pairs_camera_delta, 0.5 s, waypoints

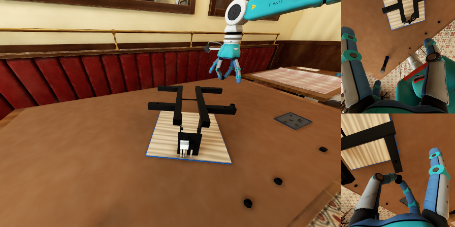R 234 -168 511, 0 83 56, 91 -23 34, 12, tips 0 -12 123, 81 0 119, 0 13 123, -81 0 119. L -54 -210 83, 0 83 56, 91 -23 34, 126, tips 0 73 123, 96 0 108, 0 -73 123, -96 0 108. Base. Head -24 34. Camera 1122, 0 -83 -56

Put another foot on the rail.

R: position x=+0 y=+10 z=+5 grip=-12 thumb thumb_x=+0 thumb_y=+5 thumb_z=-3 index index_x=+0 index_y=+0 index_z=+0 middle middle_x=+0 middle_y=-8 middle_z=-4 ring ring_x=+0 ring_y=+0 ring_z=+0 | L: position x=+0 y=+0 z=+0 thumb thumb_x=+0 thumb_y=+0 thumb_z=+0 index index_x=+0 index_y=+0 index_z=+0 ring ring_x=+0 ring_y=+0 ring_z=+0
